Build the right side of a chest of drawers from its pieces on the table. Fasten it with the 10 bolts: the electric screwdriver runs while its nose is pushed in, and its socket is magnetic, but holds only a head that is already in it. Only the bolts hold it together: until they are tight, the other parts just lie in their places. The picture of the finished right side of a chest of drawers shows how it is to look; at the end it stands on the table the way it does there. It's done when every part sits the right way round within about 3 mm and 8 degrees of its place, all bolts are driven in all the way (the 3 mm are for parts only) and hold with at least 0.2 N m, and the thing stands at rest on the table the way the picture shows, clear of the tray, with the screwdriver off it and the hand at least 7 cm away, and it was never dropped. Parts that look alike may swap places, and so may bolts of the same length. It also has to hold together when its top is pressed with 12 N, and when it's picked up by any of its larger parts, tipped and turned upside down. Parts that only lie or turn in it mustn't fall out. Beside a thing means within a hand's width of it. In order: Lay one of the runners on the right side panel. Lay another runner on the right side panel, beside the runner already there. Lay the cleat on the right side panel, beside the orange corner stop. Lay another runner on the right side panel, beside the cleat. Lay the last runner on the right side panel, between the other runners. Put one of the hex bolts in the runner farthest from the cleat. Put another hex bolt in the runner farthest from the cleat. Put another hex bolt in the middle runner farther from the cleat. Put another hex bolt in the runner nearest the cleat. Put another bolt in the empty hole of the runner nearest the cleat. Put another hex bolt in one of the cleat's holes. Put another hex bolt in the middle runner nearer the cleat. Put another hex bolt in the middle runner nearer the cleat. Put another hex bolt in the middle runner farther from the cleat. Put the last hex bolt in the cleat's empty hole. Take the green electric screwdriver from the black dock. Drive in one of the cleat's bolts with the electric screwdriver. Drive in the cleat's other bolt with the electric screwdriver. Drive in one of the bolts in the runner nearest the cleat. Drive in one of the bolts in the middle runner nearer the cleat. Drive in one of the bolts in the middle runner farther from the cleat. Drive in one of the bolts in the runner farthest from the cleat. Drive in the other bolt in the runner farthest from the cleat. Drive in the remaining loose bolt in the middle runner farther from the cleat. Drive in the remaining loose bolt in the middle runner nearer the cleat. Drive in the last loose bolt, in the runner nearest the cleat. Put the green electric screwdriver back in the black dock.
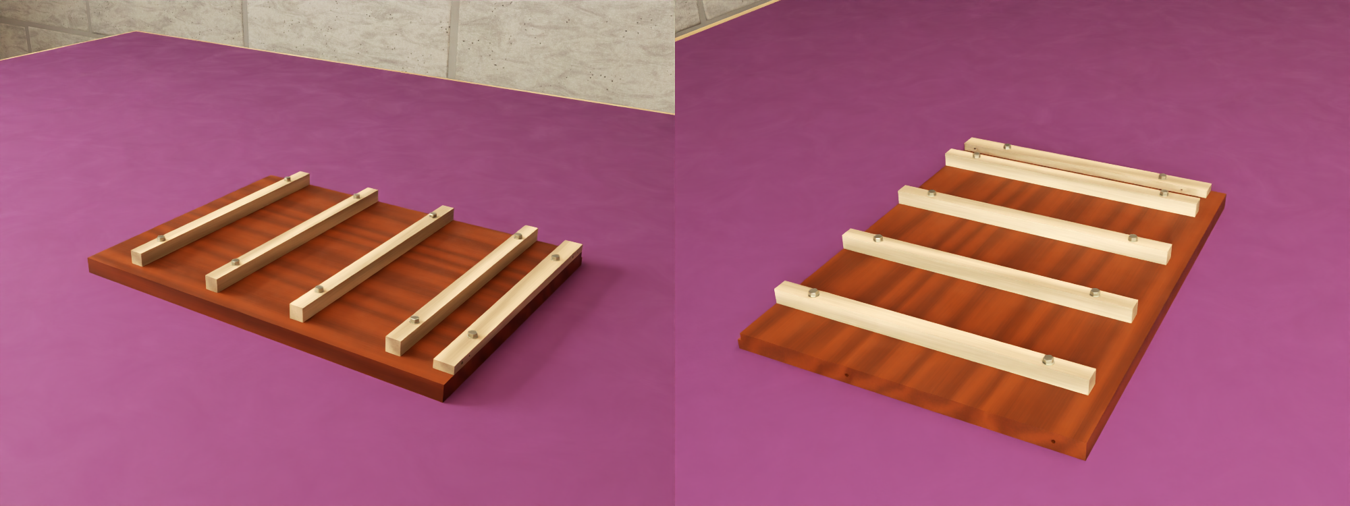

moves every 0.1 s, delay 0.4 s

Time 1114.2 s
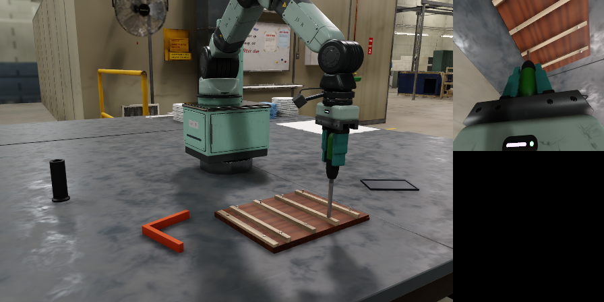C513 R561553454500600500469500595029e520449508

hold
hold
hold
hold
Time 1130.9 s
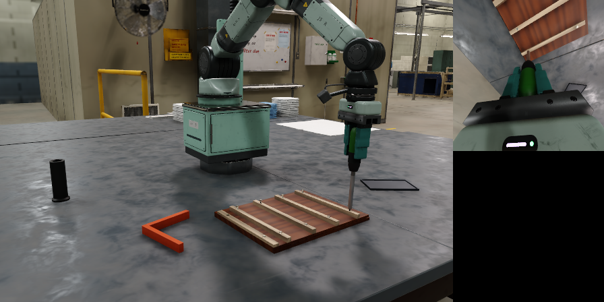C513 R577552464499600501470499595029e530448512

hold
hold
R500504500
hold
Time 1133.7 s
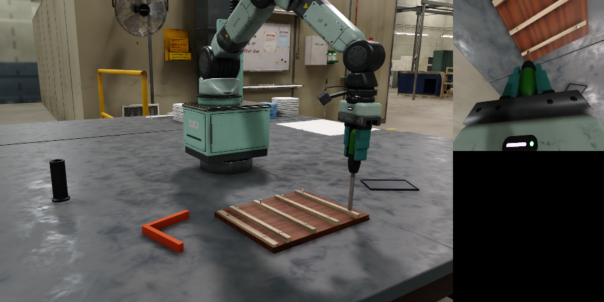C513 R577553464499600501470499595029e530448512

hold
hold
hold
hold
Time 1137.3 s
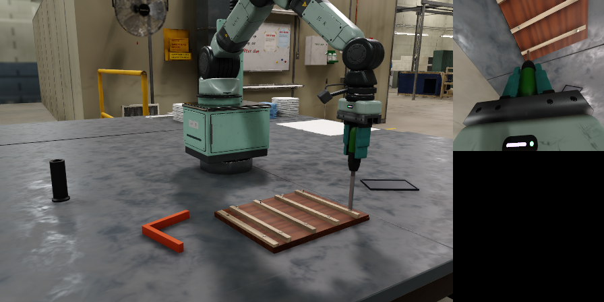C513 R577552465500600500467500595029e529447513

hold
hold
hold
hold
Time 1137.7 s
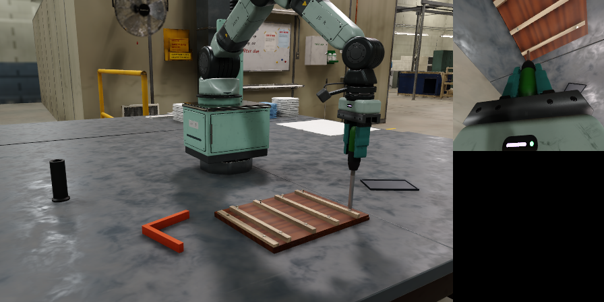C513 R577551464500600500470500595029e529447513

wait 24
R499498500
R498495503
R496491507
R489488517
R481487527
R476489535
R474491540
R474496541
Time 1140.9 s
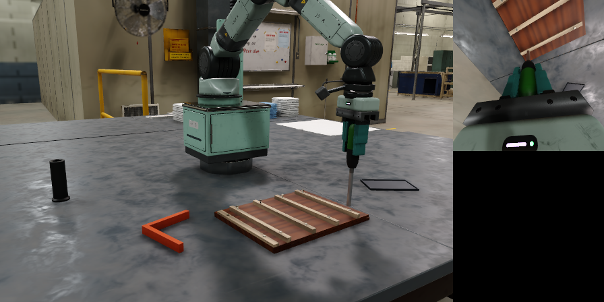C513 R575549467500600500470500595029e527442515

R474500542
R477503536
R482505529
R488508520
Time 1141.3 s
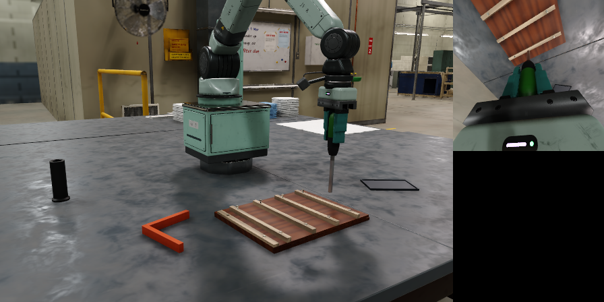C513 R565545482500600500470500595029e520429525

R494508511
R497505504
hold
hold
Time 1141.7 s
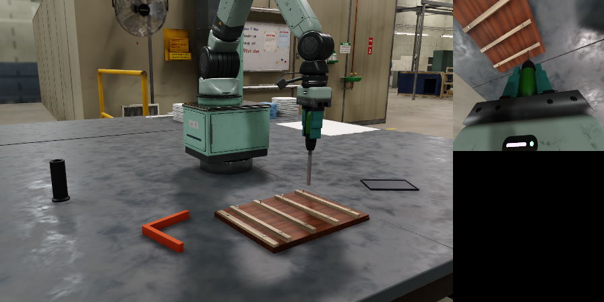C513 R556547497500600500470500595029e518424531

hold
hold
hold
hold
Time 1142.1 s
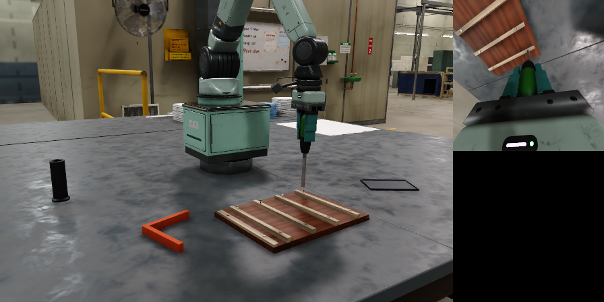C513 R555549499500600500470500595029e518424531

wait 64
R500500500
R500501499
R500503499
R500503499
R500502500
R500502500
R500502500
R500501500
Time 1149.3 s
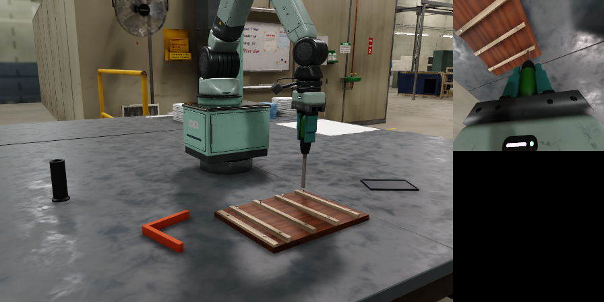C513 R555550498500600500470500595029e519425530

R500503500
R500504500
R500504500
R500504500
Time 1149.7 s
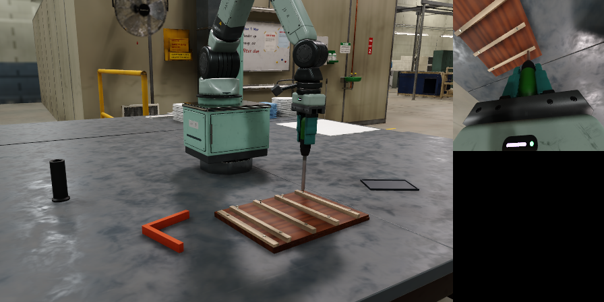C513 R555550498500600500470500595029e519425529

hold
R500504501
hold
R500504500
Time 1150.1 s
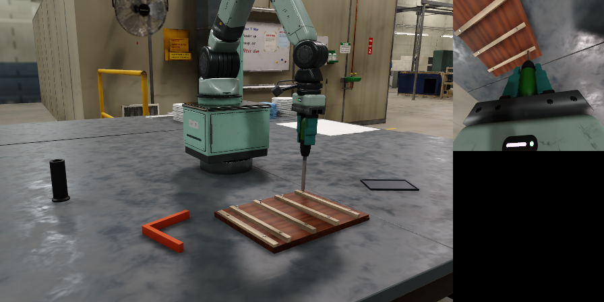C513 R555551498499600500470500595029e519426529

hold
hold
R500503501
hold
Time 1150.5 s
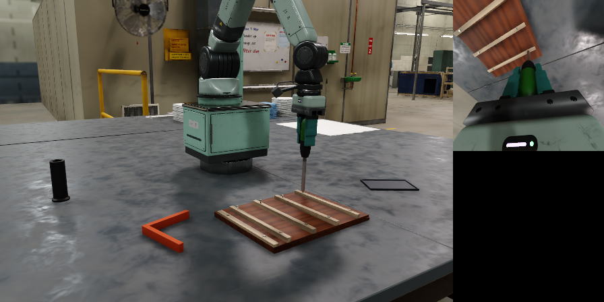C513 R555552498499600500470500595029e520426529

hold
hold
hold
hold
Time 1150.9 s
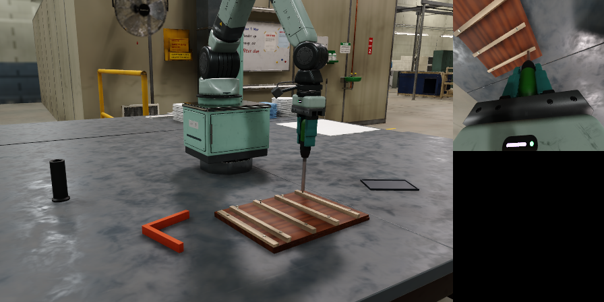C513 R555552498499600500470500595029e520426529

R500504500
hold
hold
hold
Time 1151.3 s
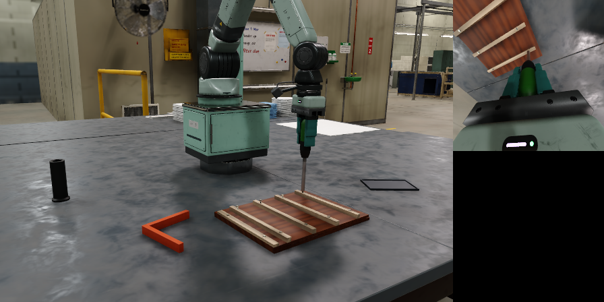C513 R555552498499600500470500595029e520426529

hold
hold
R500503501
hold
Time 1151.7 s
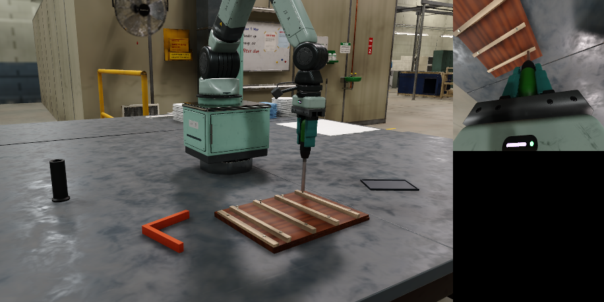C513 R555552498499600500470499595029e520426528

hold
hold
hold
hold
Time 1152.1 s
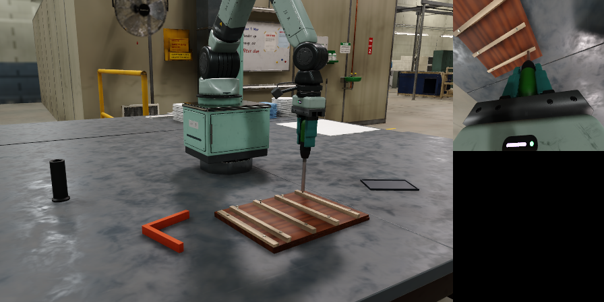C513 R555552498499600500470500595029e520426529

hold
R500503500
hold
R500503501
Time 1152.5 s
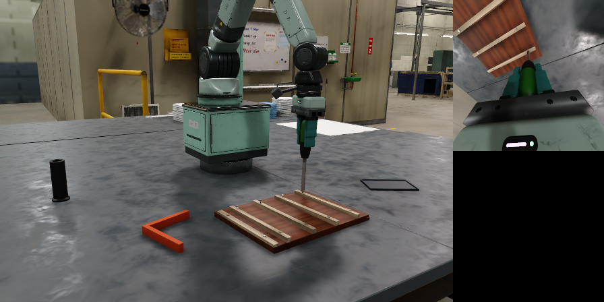C513 R555552498499600500470500595029e520426529

hold
R500503501
hold
hold
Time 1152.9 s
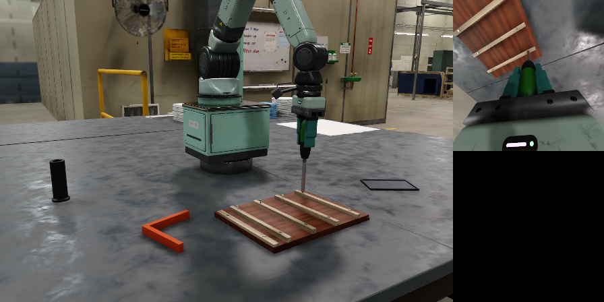C513 R555552498499600500470499595029e520427528

R500503500
hold
hold
R500503501
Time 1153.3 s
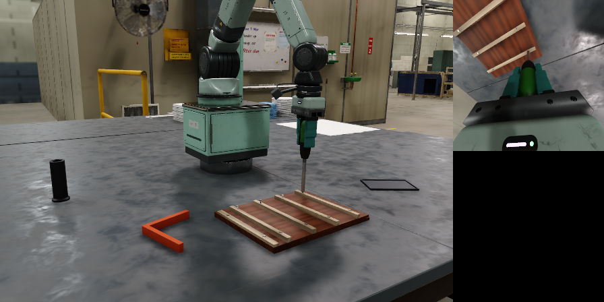C513 R554553498500600500470500595029e520427528

hold
hold
hold
R500503500
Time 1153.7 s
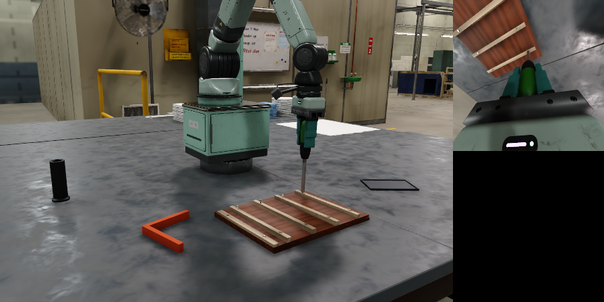C513 R554553498500600500470499595029e520427528

hold
R500503501
hold
R500503501
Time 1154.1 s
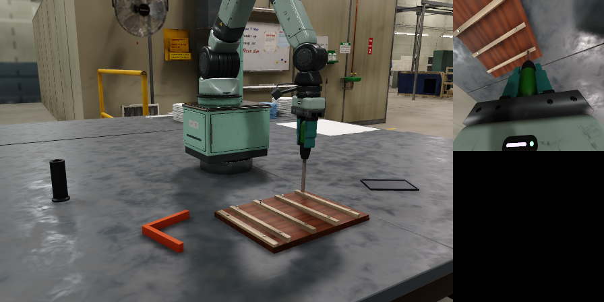C513 R554553498500600500470500595029e520427528

hold
hold
R500503500
hold
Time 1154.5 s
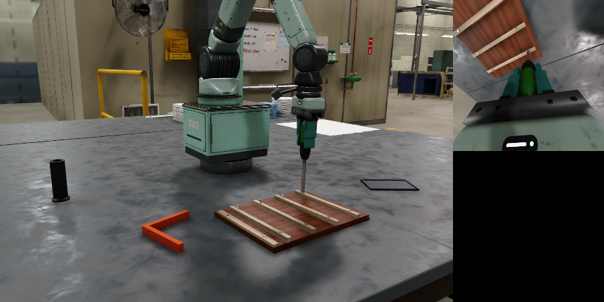C513 R554553498500600500470500595029e520427528

hold
R500503501
hold
hold
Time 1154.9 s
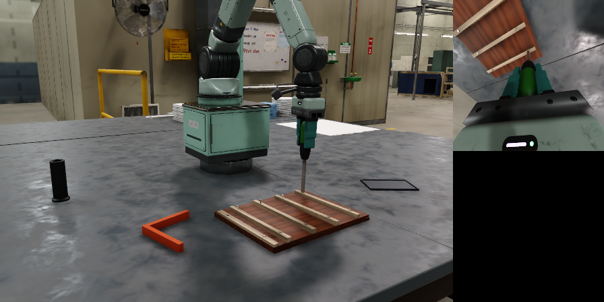C513 R554553498500600500470499595029e520427528

R501503500
hold
R500504501
hold
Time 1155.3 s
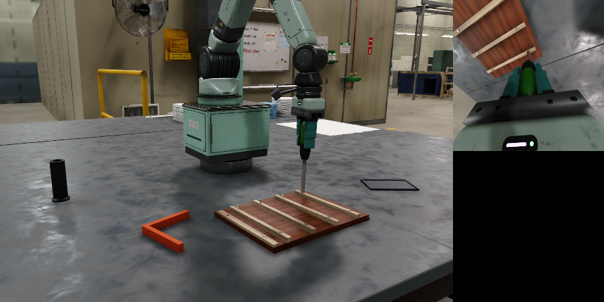C513 R554553498500600500470500595029e520427528

hold
hold
hold
hold
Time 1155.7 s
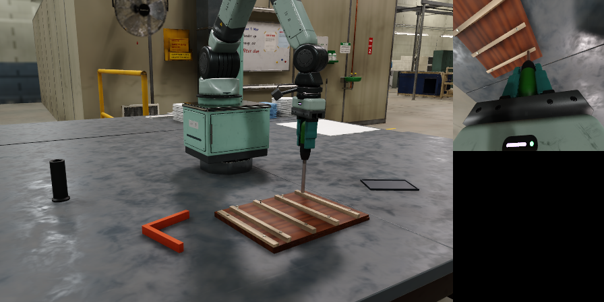C513 R554553498499600500470500595029e520427528

hold
Re495503493
hold
R500503500
hold
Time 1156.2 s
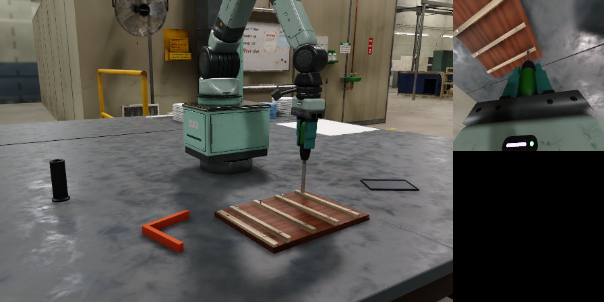C513 R554553498500600500470500595029e520427528

R500502501
R500500501
R500498501
R500497501
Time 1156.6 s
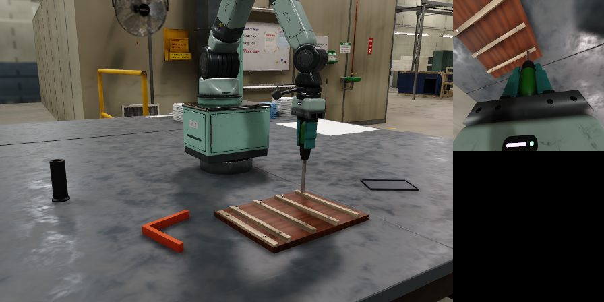C513 R555553498499600500470500595029e519427527

R500497501500498500500
R500496500501492500500
hold
R500498499500502499500
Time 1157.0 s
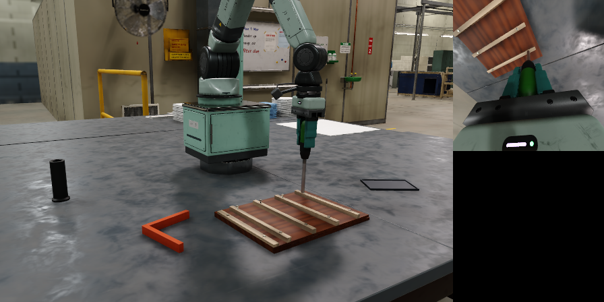C513 R554553498500600500470500595029e518427527

R501498500500508500500
R500497500
hold
hold
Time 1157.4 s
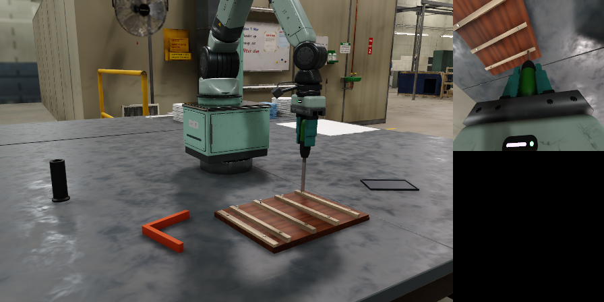C513 R554552498500600501464499593029e517427527

hold
hold
hold
hold
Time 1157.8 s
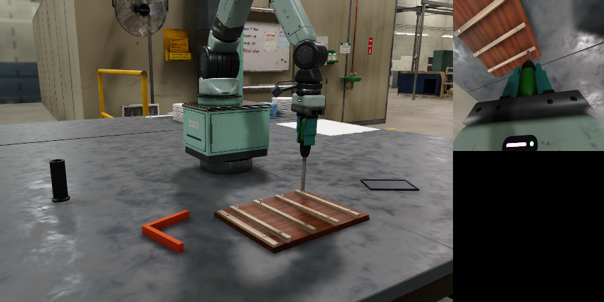C513 R554551498500600501470499595029e517426528

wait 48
R500498499
R497494498
R491490495
R480489487
R472491481
R471495480
R475501483
R483506489
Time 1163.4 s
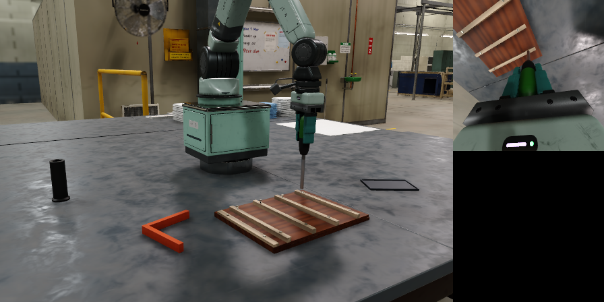C513 R552548496500600501470499595029e513424528

R491506494
R496504498
hold
hold
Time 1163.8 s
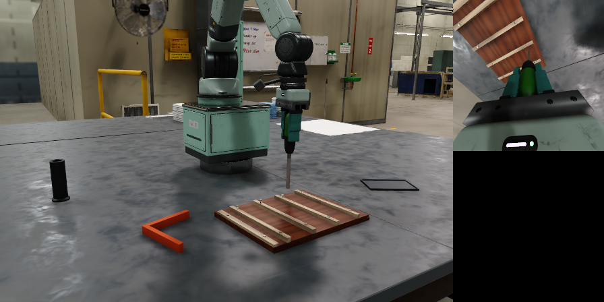C513 R540548489500600501470499595029e507425526

hold
hold
hold
hold
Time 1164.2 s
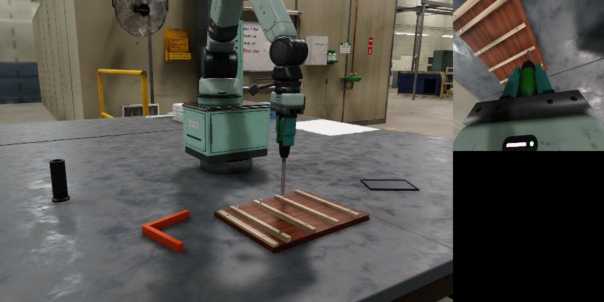C513 R539549488500600501470499595029e506426525

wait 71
R500500500
R500502499
hold
R500501500
R500501500
R500502500
hold
R500502500
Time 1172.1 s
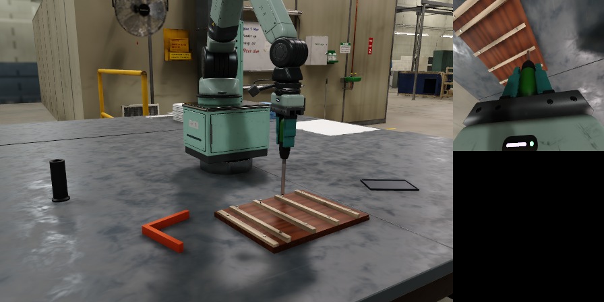C513 R539550488500600501470499595029e507426524

R500504500
R500504501
R500504501
hold
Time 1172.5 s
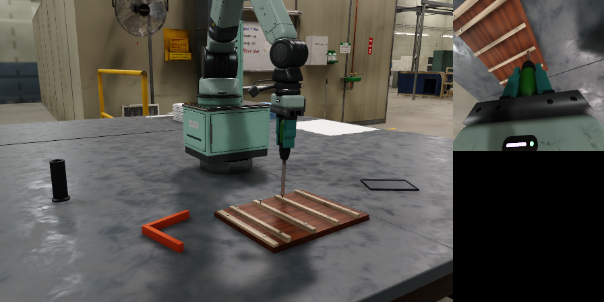C513 R539550488499600501470499595029e507426524

R500504501
R500504500
hold
hold
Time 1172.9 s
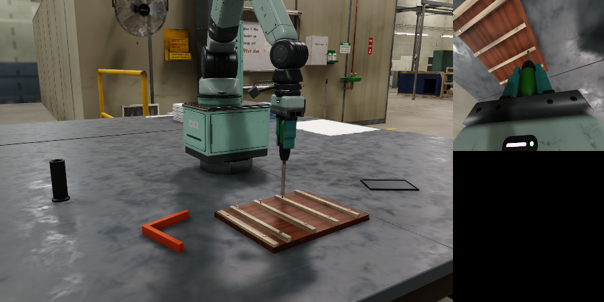C513 R539551488499600500470499595029e507427524

hold
R500504501
hold
hold
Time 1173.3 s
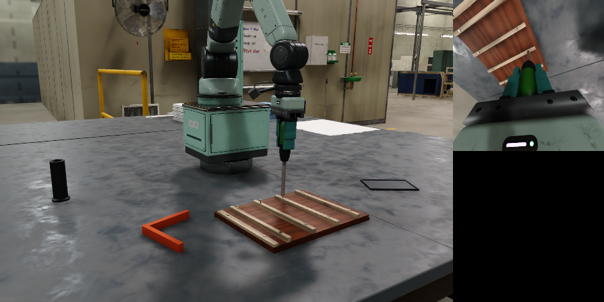C513 R539552488499600501470499595029e507427523

hold
hold
hold
hold
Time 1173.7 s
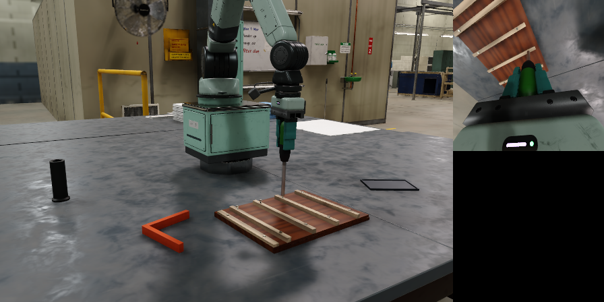C513 R539552488499600501470499595029e508427523

hold
hold
R499504500
hold
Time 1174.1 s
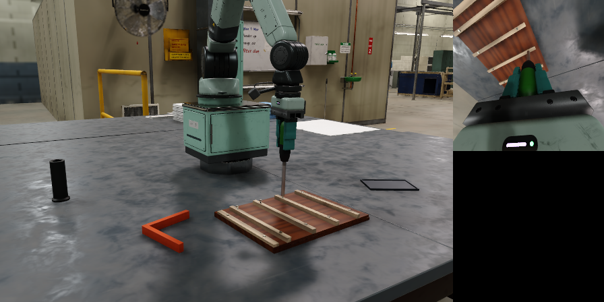C513 R539552488499600501470499595029e508427523

hold
hold
hold
hold
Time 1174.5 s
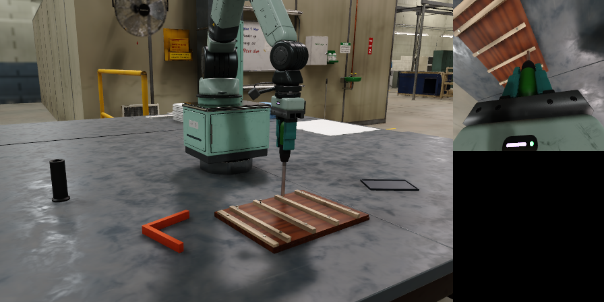C513 R539552488500600501470499595029e507427523

hold
hold
hold
R500504501
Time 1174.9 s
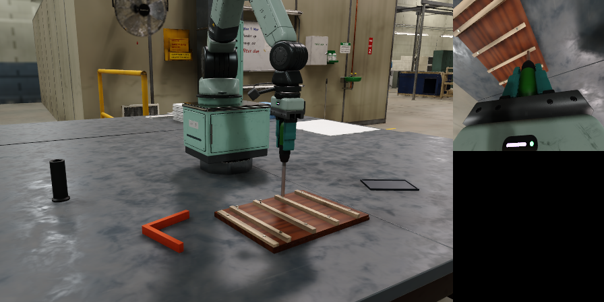C513 R539552488500600501470499595029e507427523

hold
hold
hold
hold
